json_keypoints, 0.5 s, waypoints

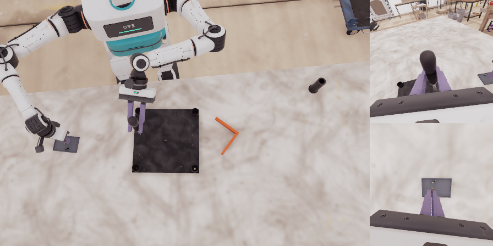R 509 -402 54, 4 3 -100, -46 -89 -5, 4. L 591 -53 278, 77 -29 -57, -36 -93 0, 29. Base. Camera 903 79 1375, -26 5 -96, 22 98 -1
{"right": {"points": [505.0, -405.8, 174.3, 514.9, -391.3, 55.0, 504.0, -412.3, 53.9]}, "left": {"points": [498.7, -18.1, 346.2, 581.8, -76.1, 277.4, 599.4, -30.2, 277.6]}, "base": [0.0, 0.0, 0.000]}

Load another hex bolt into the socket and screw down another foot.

{"right": {"points": [499.8, -367.4, 188.3, 522.0, -312.5, 83.4, 522.4, -331.0, 75.8]}, "left": {"points": [498.1, -18.0, 347.0, 586.5, -62.3, 278.3, 593.7, -43.6, 278.5]}, "base": [0.2, 0.0, 0.000]}
